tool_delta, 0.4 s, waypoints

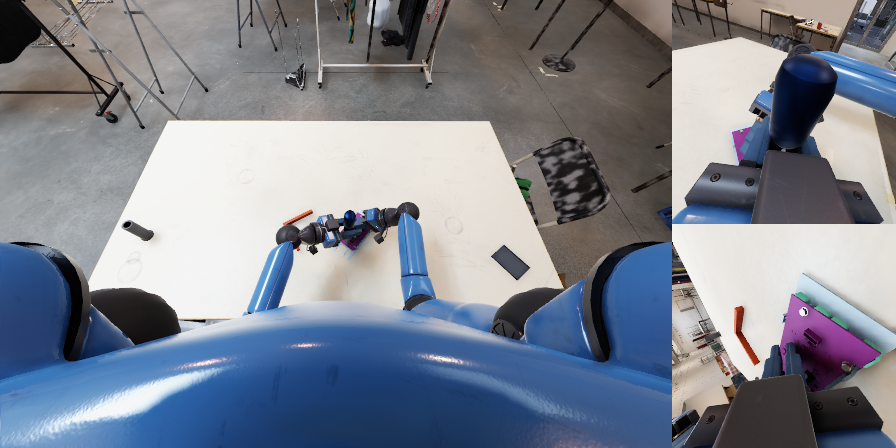R 68 788 390, -75 65 12, 64 76 -10, 9. L 62 670 327, 88 34 32, 34 0 -94, 35. Base. Head 0 63. Camera 822, 0 89 45, 100 0 0

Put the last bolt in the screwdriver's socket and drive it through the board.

R499503503499500500501 L497500501500500499465 B501501500 E501500
